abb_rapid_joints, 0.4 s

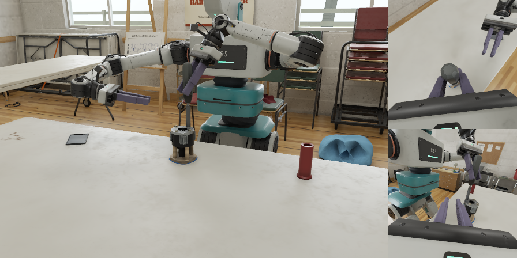R joints 67 64 -75 81 -20 95 -97, 389 -211 187, -37 91 -19, 93 38 0, 23. L joints 100 24 -73 120 78 -85 60, 421 -32 249, 47 -36 -81, -61 -79 0, 33. Torso joints 263. Base. Camera 1467 507 515, -85 -41 -33, -43 90 -1
T_ROB_R: MoveAbsJ [67.5,63.8,-74.8,81.0,-20.1,94.6,-97.4], vmax, fine, tool0;
T_ROB_R: g_MoveTo 23.3;
T_ROB_L: MoveAbsJ [100.4,24.0,-73.2,120.4,78.3,-85.4,59.8], vmax, fine, tool0;
T_ROB_L: g_MoveTo 33.0;
Set_torso [262.5];
Set_base [0.0,0.0,0.0];

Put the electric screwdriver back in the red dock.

T_ROB_L: MoveAbsJ [100.8,24.0,-72.5,120.0,79.4,-85.6,59.5], vmax, fine, tool0;
T_ROB_L: g_MoveTo 0.2;
